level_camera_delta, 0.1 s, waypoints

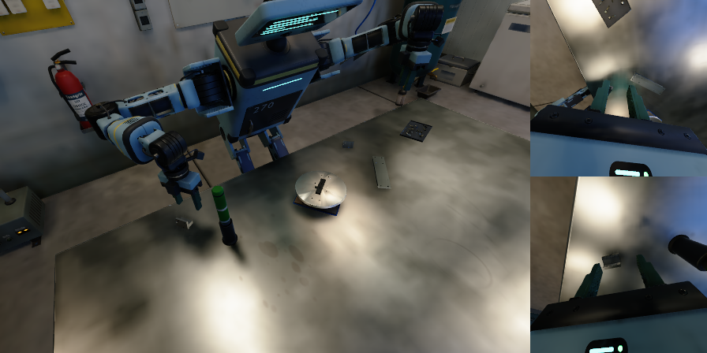R -270 585 528, 0 100 -2, 93 0 -38, 61. L 483 407 902, -1 100 0, 7 0 -100, 31. Base. Camera 674, -4 68 73, 100 5 0

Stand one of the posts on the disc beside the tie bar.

R477519494499500500500 L500498500499500500500 B500500500
